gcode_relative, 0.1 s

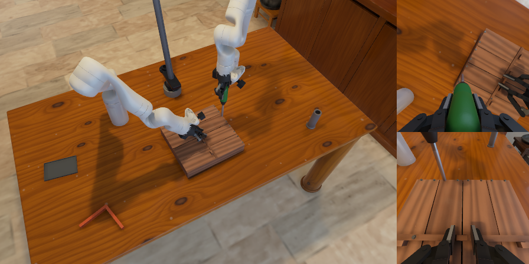R 385 -16 850, -3 64 -77, 100 5 0, 28. L 319 131 991, 1 2 -100, 50 -87 -1, 36. Camera 1078 -391 1966, -51 27 -82, 45 89 1

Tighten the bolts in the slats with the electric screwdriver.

T2 G91 G1 X0.0 Y0.0 Z1.0 A0.0 B0.0 C0.0 S0.0
